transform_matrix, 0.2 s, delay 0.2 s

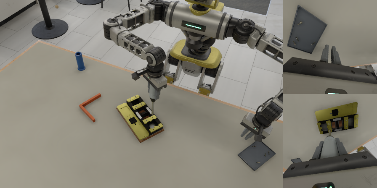R 456 -43 975, 0 0 -100, -50 -87 0, 38. L 388 382 837, -5 -19 -98, -16 -97 20, 10. Base. Camera 1163 249 1799, -61 -30 -74, -45 89 0
right matrix: 0.866 -0.501 0.002 0.456 -0.501 -0.866 0.000 -0.043 0.002 -0.001 -1.000 0.975; gripper: 0.038
left matrix: 0.985 -0.165 -0.053 0.388 -0.172 -0.966 -0.191 0.382 -0.019 0.197 -0.980 0.837; gripper: 0.010
base: 0.000 0.000 0.000

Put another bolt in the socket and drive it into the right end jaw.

right matrix: 0.866 -0.501 0.003 0.455 -0.501 -0.866 0.001 -0.043 0.002 -0.002 -1.000 0.976; gripper: 0.028
left matrix: 0.956 0.293 -0.002 0.385 0.293 -0.956 -0.007 0.470 -0.004 0.006 -1.000 0.820
